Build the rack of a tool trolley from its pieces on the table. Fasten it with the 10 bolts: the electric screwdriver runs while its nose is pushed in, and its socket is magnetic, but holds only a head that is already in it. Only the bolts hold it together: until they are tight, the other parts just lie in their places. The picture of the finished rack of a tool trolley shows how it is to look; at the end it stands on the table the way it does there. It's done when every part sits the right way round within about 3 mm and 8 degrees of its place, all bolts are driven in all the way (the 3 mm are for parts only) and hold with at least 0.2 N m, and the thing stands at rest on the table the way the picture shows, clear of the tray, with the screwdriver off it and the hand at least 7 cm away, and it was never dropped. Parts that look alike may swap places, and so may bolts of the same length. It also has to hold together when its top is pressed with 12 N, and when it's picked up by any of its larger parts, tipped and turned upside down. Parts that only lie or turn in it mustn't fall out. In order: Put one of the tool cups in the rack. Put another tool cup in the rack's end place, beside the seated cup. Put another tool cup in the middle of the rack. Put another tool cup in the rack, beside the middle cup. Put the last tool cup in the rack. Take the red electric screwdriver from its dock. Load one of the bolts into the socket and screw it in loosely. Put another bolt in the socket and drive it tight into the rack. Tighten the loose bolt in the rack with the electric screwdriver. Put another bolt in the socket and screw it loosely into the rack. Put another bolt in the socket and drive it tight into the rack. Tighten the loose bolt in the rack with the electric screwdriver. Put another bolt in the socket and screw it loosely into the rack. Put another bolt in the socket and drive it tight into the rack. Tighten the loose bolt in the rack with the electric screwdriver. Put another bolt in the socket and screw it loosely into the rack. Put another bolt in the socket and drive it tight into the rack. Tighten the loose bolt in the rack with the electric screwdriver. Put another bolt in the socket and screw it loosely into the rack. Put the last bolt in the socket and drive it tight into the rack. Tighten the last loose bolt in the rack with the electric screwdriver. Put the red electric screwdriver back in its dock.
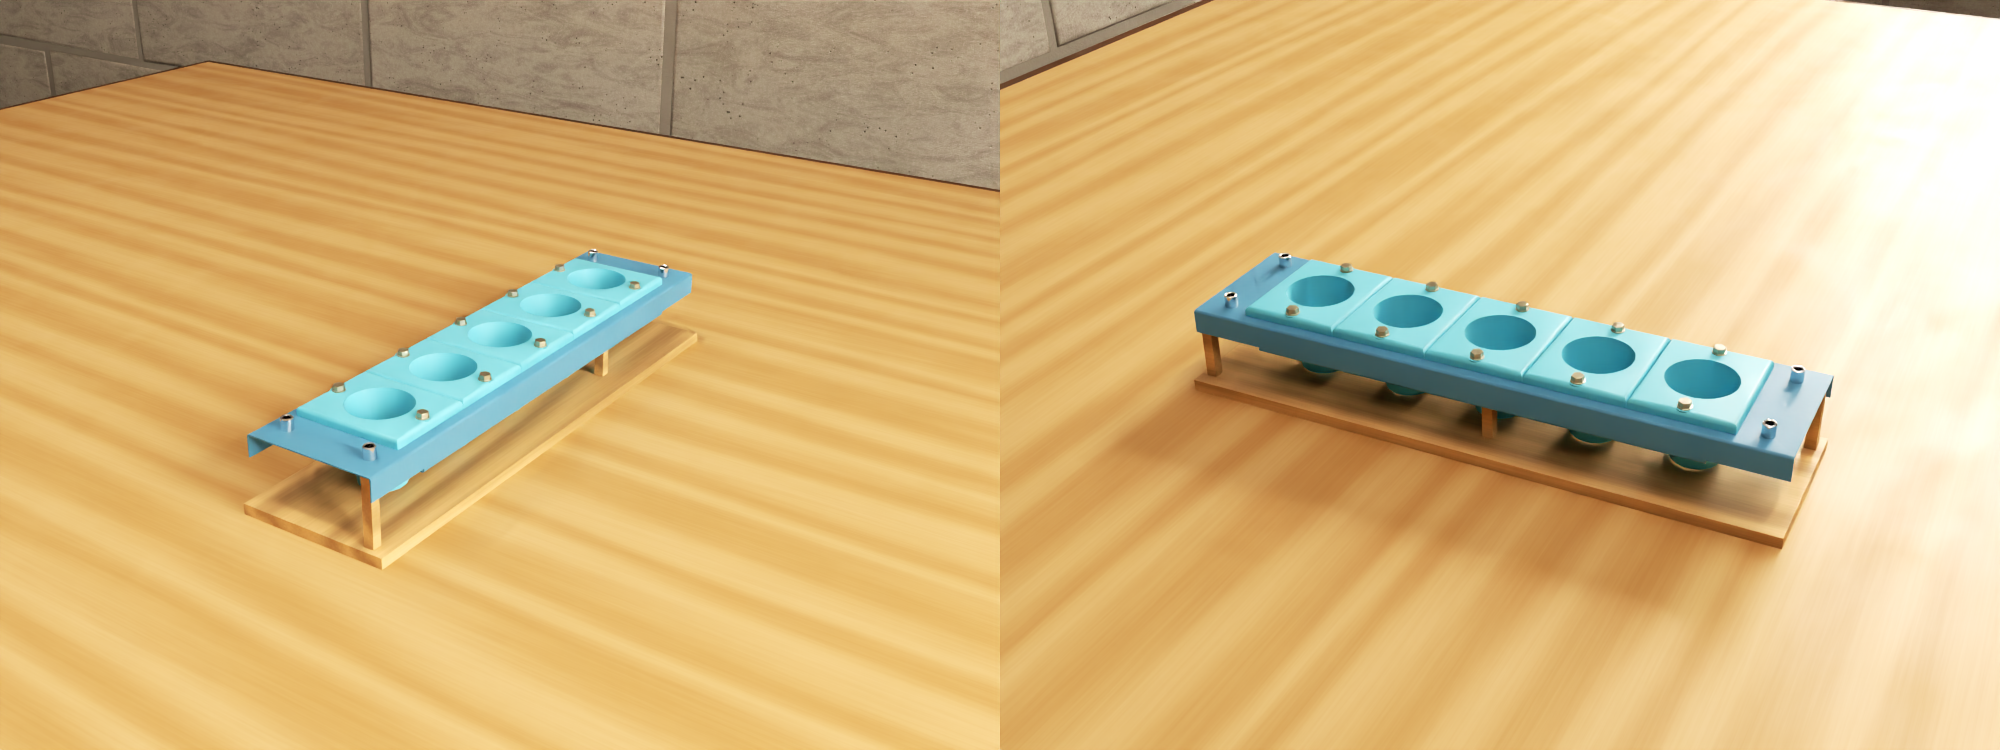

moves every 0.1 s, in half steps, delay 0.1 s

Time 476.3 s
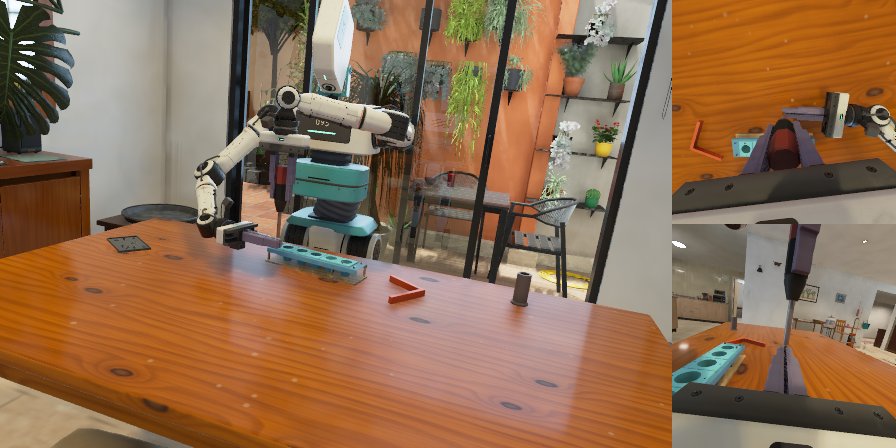C514 R467600582586502450450501414002e392572687 L465565585502600498406503534034e537511603

L501508502
L500506500
L500504500
R502494499
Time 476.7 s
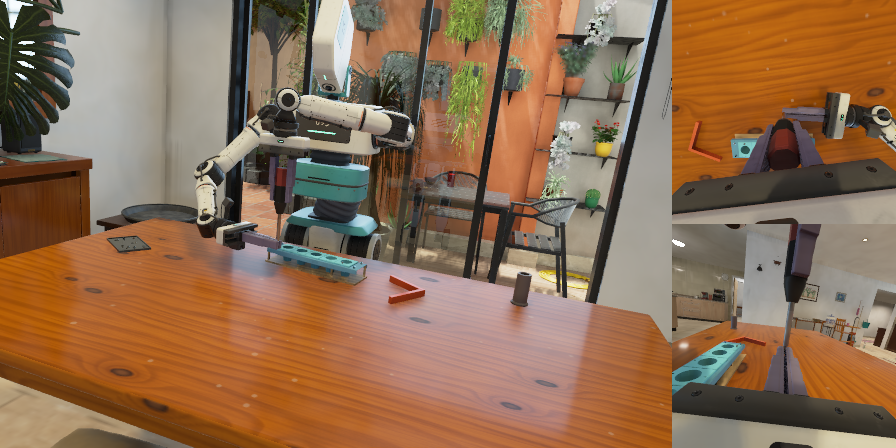C514 R467601582586502450450501414002e391572687 L465566585502600498406503534034e537512603

L502500499
L504498499
L504496499
L504496499
L502500499
